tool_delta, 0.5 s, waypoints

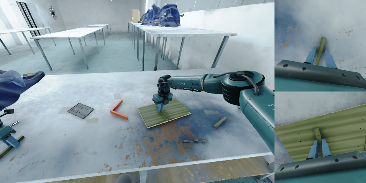R 152 483 491, 0 100 0, 94 0 35, 13. L -608 495 269, 0 100 0, 99 0 -17, 30. Base. Camera 1273, 0 57 82, 100 0 0

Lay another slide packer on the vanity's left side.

R500500501500500500487 L500500501500500500470 B500500500
